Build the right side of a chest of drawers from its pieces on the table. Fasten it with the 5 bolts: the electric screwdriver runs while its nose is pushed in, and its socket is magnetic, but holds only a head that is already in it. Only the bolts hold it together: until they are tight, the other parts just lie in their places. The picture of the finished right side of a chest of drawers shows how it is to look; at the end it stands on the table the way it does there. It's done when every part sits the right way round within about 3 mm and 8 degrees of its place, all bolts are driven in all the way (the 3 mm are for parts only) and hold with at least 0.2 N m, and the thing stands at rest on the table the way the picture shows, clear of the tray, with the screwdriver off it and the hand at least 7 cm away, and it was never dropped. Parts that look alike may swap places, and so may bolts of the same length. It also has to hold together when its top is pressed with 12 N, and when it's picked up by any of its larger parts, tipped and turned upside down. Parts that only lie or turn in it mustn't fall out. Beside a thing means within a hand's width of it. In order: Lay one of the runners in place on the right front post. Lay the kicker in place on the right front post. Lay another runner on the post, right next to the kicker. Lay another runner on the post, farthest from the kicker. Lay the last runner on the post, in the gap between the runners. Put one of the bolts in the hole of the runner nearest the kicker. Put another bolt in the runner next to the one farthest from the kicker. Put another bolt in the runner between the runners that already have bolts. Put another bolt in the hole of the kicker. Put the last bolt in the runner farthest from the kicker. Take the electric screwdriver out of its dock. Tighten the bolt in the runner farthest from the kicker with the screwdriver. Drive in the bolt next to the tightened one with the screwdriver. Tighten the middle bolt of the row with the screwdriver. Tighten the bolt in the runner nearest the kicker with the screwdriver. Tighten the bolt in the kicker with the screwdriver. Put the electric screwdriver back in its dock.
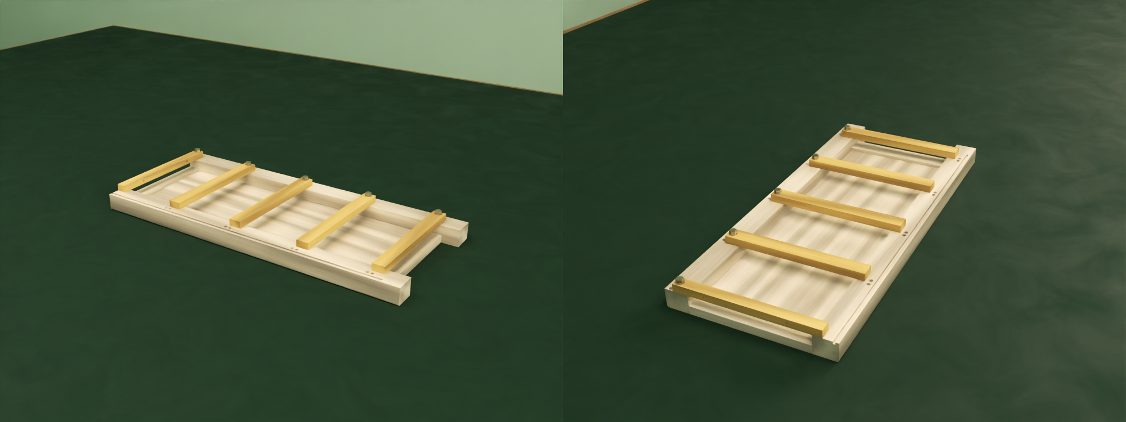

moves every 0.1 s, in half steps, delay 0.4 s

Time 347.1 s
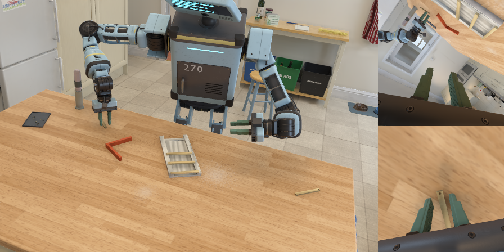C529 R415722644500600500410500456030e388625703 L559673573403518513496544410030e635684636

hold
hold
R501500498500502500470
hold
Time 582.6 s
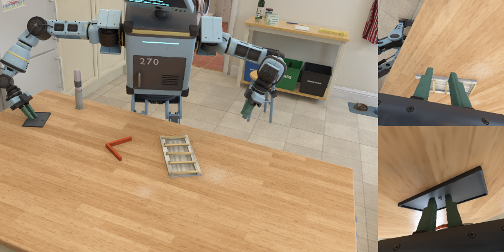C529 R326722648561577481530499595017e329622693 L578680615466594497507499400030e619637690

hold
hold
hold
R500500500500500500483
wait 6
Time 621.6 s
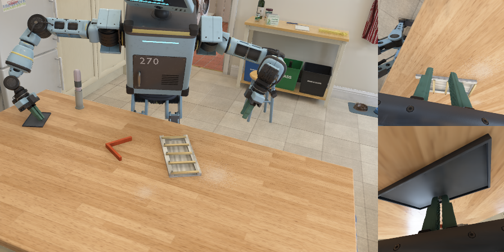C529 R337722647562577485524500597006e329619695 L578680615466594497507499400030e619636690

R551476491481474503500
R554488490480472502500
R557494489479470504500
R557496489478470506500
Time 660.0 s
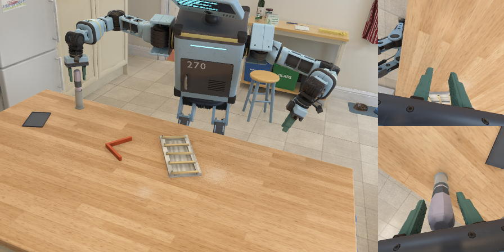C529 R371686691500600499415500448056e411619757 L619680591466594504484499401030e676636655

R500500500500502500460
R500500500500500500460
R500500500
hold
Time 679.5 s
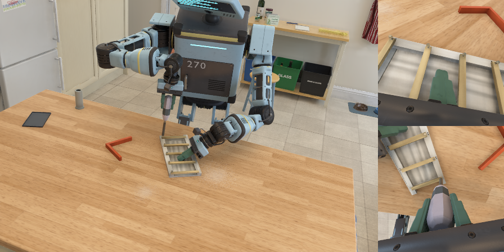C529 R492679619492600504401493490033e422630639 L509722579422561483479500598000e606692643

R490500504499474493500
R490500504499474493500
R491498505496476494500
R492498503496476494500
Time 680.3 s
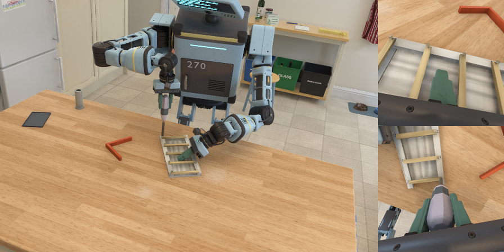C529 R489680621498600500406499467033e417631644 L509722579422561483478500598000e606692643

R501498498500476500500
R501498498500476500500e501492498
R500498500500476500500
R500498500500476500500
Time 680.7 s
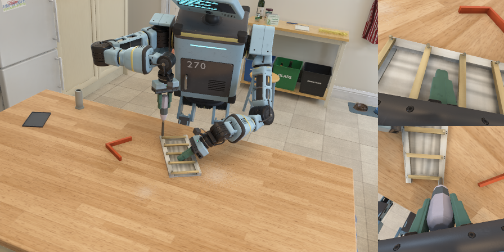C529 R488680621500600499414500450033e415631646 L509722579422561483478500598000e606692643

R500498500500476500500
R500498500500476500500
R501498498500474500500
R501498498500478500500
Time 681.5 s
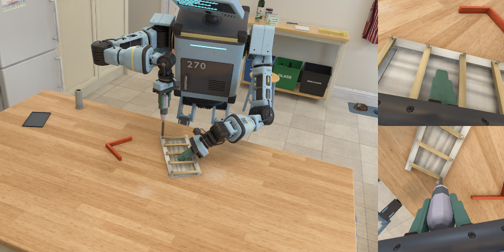C529 R488680621500600499439500421033e415630645 L509722579422561483478500598000e606692643

hold
hold
hold
hold
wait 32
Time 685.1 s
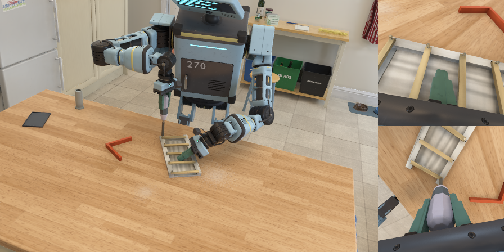C529 R488680621500600499442499418033e415630645 L509722579422561483478500598000e606692643

hold
R500500500
hold
R500500500
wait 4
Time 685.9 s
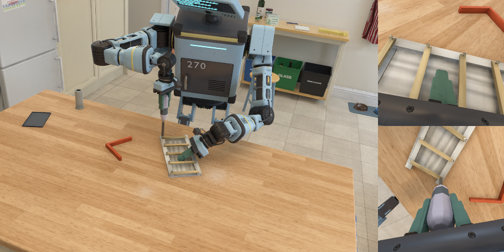C529 R488680621500600499442499418033e415630645 L509722579422561483478500598000e606692643

hold
hold
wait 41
R500496500
R500490500
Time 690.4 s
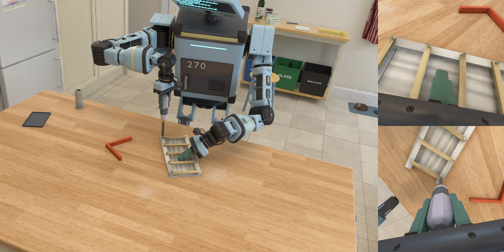C529 R488680621500600499442499418033e415630645 L509722579422561483478500598000e606692643

R501486498
R501486498
hold
R500496500
hold
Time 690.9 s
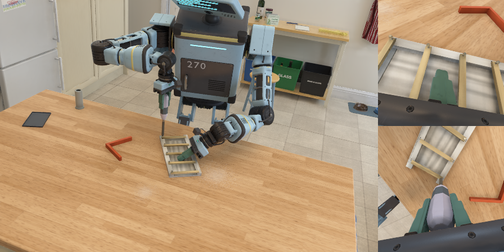C529 R488679621500600499442500418033e415630645 L509722579422561483478500598000e606692643

hold
hold
hold
hold
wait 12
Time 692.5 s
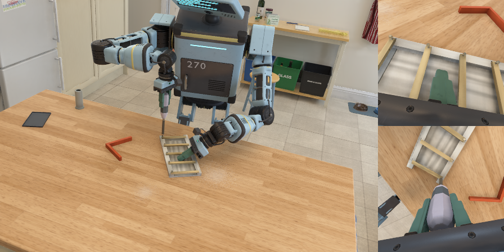C529 R488678621500600499442499418033e416629645 L509722579422561483478500598000e606692643

hold
hold
hold
hold
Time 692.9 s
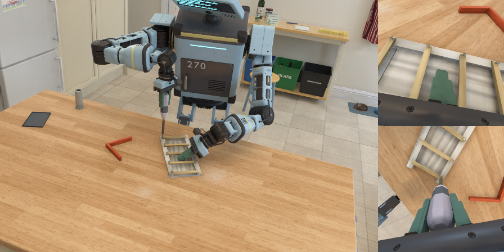C529 R488678621500600499442499418033e416629645 L509722579422561483478500598000e606692643

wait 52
R499502497
R497506497
R499508497
R500506500
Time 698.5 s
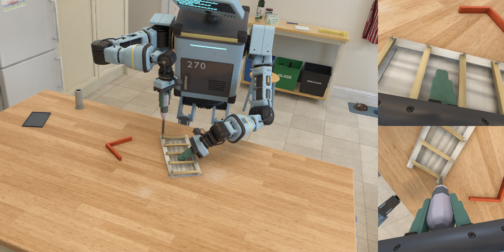C529 R488678621500600499442499418033e416629645 L509722579422561483478500598000e606692643

R500504500
hold
R500502500
hold
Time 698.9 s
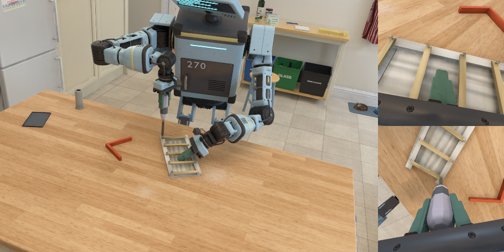C529 R488679621500600499442500418033e415629645 L509722579422561483478500598000e606692643

R500500500500508500500
R500500500500518500500
R500500500502524501500
R500500500502524501500
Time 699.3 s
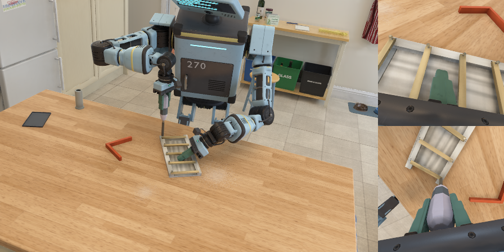C529 R488680621500600499442499418033e415630646 L509722579422561483478500598000e606692643

R500500500500524500500e500494500
R499500502500526500500
R500500500502526501500
R500500500502524501500
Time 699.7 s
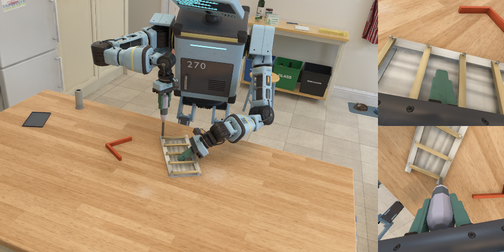C529 R488680621500600499432500427033e415630646 L509722579422561483478500598000e606692643

R500500500500524500500
R500500500500524500500
R500500500502526501500
R500500500502524501500
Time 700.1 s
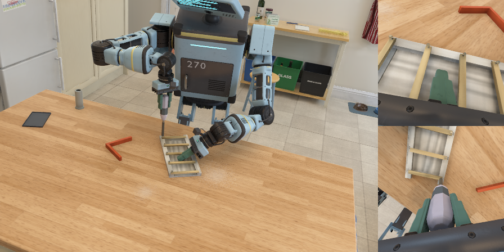C529 R488680621500600499419500442033e415630646 L509722579422561483478500598000e606692643

R500500500500524500500
R500502500500524500500
R498502499500526500500
R500500500503526499500
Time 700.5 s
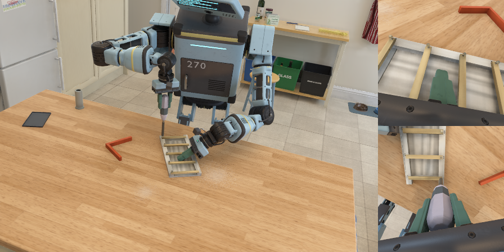C529 R488680621500600499409499458033e416630645 L509722579422561483478500598000e606692643

R500500500503524499500
R500502500500524500500
R500502500500524500500
R500500500502524501500
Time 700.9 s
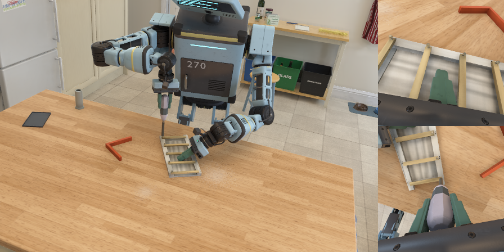C529 R488680621500600499403499477033e416631646 L509722579422561483478500598000e606692643

R500500500503524499500e500496500
R500500500503524499500
R500500500500516500500
R500502500500506500500
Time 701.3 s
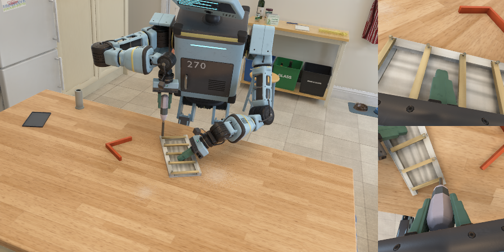C529 R488680621500600499400499495033e416631646 L509722579422561483478500598000e606692643

hold
hold
hold
hold
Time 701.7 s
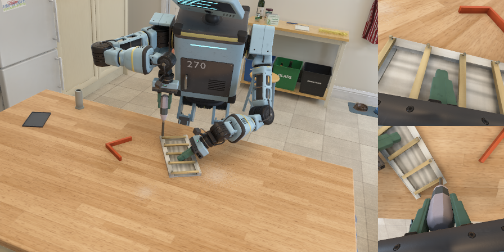C529 R488680621500600499400500509033e416631646 L509722579422561483478500598000e606692643

hold
hold
hold
hold
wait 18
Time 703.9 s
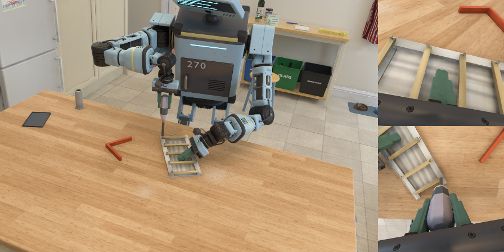C529 R488680621500600499400500509033e416631646 L509722579422561483478500598000e606692643

hold
hold
hold
hold
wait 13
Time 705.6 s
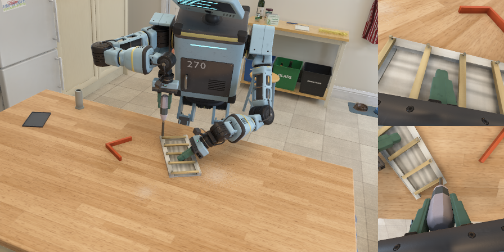C529 R488680621500600499400500509033e416631646 L509722579422561483478500598000e606692643

R500498500
R500490500
R500486500
R501486498
hold
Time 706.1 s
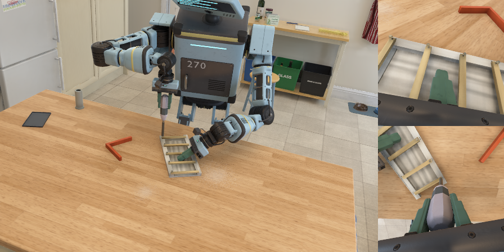C529 R488680621500600499400500509033e416631646 L509722579422561483478500598000e606692643

R501494498
hold
hold
hold
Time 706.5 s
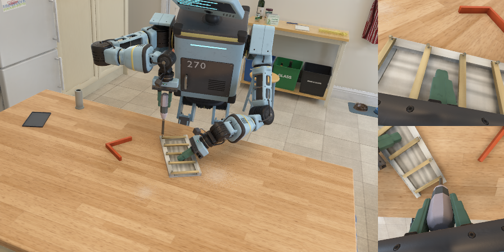C529 R488678621500600499400500509033e416630645 L509722579422561483478500598000e606692643

hold
hold
hold
hold
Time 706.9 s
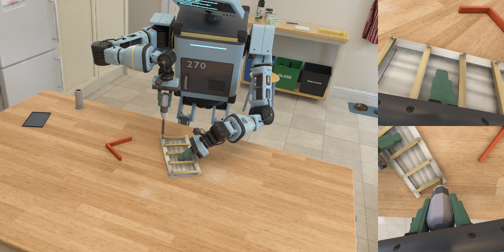C529 R488678621500600499400500509033e416630645 L509722579422561483479500598000e606692643

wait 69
R499502493504502500500
R498504488506504501500
R500504489506504501500
R500504489506504501500
R499502491504504500500
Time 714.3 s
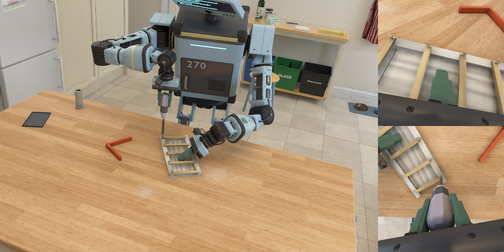C529 R488678621500600500400500509033e416630645 L509722579422561483478500598000e606692643

R499500493503502499500
R500500496503500499500
R500500496
R501500498502502501500
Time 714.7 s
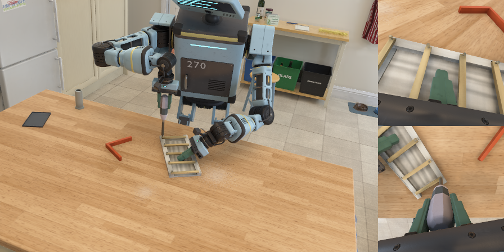C529 R488679618500600505401499513033e417631644 L509722579422561483478500598000e606692643

hold
hold
hold
hold
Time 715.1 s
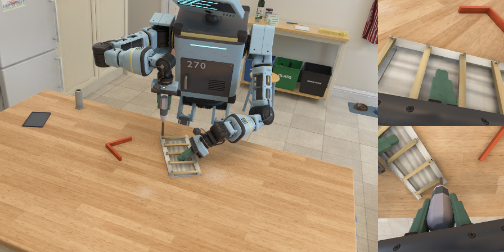C529 R488679618500600506401499513033e417631644 L509722579422561483478500598000e606692643

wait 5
R499502497
hold
R500502500500498500500
R500500504498490499500
R501500509496480498500
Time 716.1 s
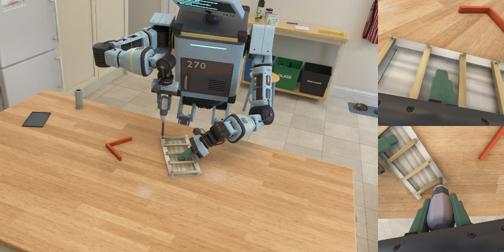C529 R488679618500600507401499514033e418631644 L509722579422561483478500598000e606692643

R500500511494476499500
R501500509494476499500
R501500509496476500500
R501500509496474500500
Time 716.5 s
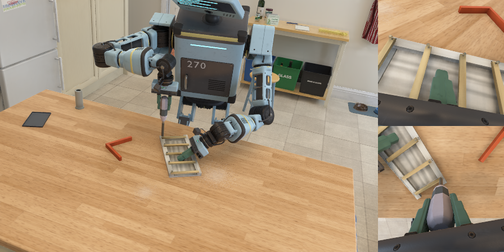C529 R488680618500600506400499509033e417631644 L509722579422561483478500598000e606692643

R499500506498474499500
R499500502500476500500e497494503
R500500500502476501500
R500500500502476501500
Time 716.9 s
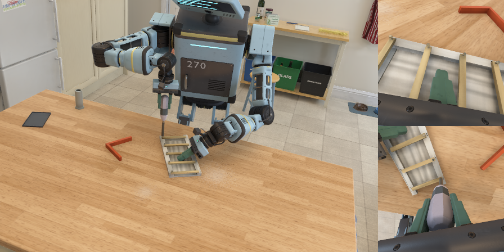C529 R488680620499600500401499490033e416631645 L509722579422561483478500598000e606692643

R500500500500474500500
R500500500501474498500
R498500499503476499500
R500500500502476501500
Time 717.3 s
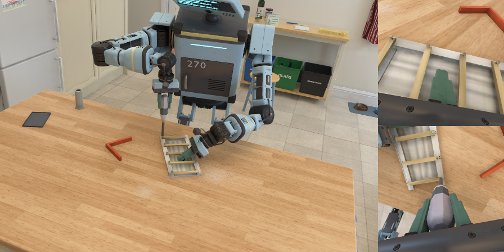C529 R488680621500600499405499469033e416631646 L509722579422561483479500598000e606691643

R500500500500476500500
R500498500500476500500
R500498500500476500500
R501498498500474500500
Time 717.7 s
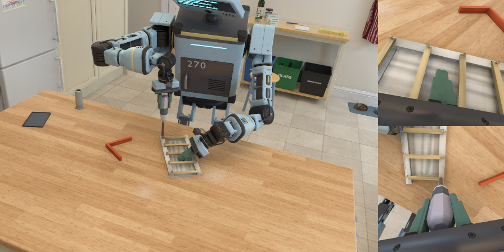C529 R488680621500600500412500453033e416631646 L509722579422561483479500598000e606691643

R501498498500476500500
R500498500500476500500e498492499
R498498499500476500500
R499496497500476500500
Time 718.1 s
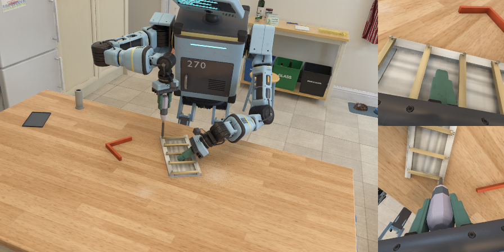C529 R488680621500600500422500437033e416631646 L509722579422561483479500598000e606691643

R501496498500484500500
hold
hold
hold
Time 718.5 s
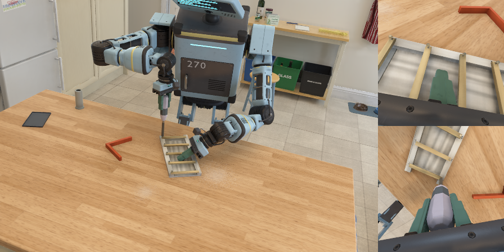C529 R488680621500600500437500422033e415630646 L509722579422561483479500598000e606691643

hold
hold
hold
hold
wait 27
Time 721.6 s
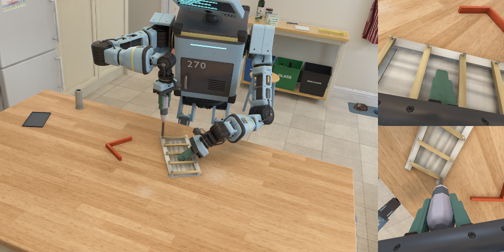C529 R488680621500600500439500421033e416630646 L509722579422561483479500598000e606691643

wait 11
R500500500
hold
R498502499
R498506499
R500508500
R500510500
R500510500
hold
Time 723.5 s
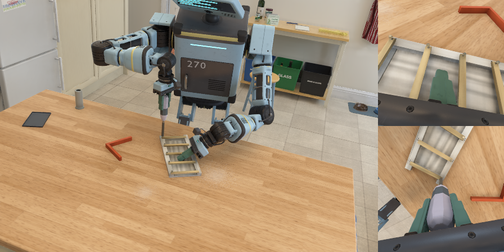C529 R488680621500600500439500420033e415630646 L509722579422561483479500598000e606691643

hold
R500508500
hold
hold
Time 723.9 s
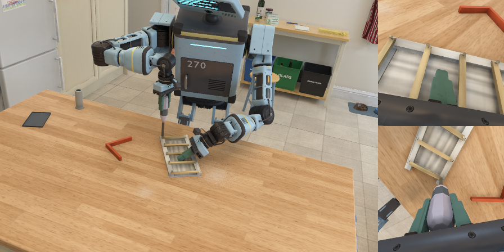C529 R488681621500600500439500421033e416630646 L509722580422561483478500598000e606691643

R500508500
hold
hold
R500508500
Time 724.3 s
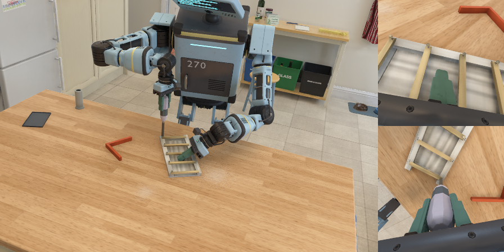C529 R488681621500600500439500421033e416631646 L509722580422561483478500598000e606691643

hold
hold
R500508500
hold
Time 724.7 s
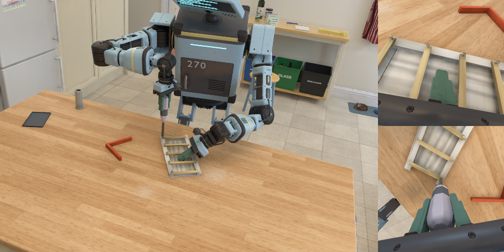C529 R488681621500600499439500421033e416631646 L509722580422561483478500598000e606691643

R498508499
hold
R500508500
R500508500
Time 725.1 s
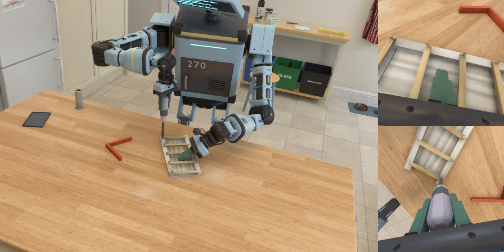C529 R488682621500600499439499421033e416631646 L509722580422561483478500598000e606691643

hold
R498510499
hold
hold
